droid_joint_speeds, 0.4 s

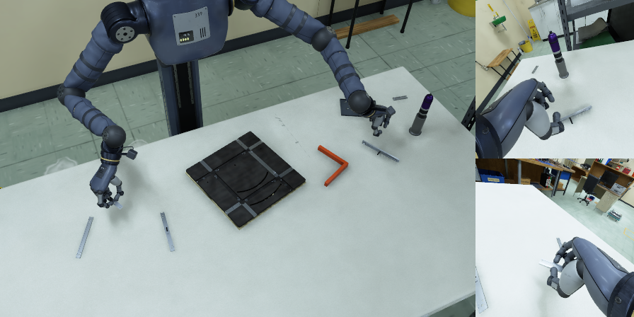R joints -10 42 -1 117 4 -78 88, 460 -427 92, 29 10 -95, 45 -89 4, 2, tips 18 34 106, 19 59 108, 7 45 63, -10 43 56, -22 42 51. L joints 44 48 -46 70 22 -96 133, 565 548 107, 28 14 -95, 44 -90 -1, 13, tips 17 -27 107, 17 -66 108, 6 -43 74, -9 -40 66, -21 -39 60. Torso joints 737. Base. Camera 1427 -424 1369, -58 27 -77, 41 91 0

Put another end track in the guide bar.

[-0.06, 0.08, -0.20, 0.23, 0.16, 0.24, -0.28, 0.99, 0.000, 0.000, 0.000, 0.000, 0.000, 0.000, 0.000, 0.000, 0.000, 0.000, 0.000, 0.000, 0.000, 0.000, 0.000, 0.00, 0.00, 0.00, 0.01, 0.00, -0.01, 0.00, 0.87, 0.000, 0.000, 0.000, 0.000, 0.000, 0.000, 0.000, 0.000, 0.000, 0.000, 0.000, 0.000, 0.000, 0.000, 0.000, -0.003, 0.000, 0.000, 0.000]
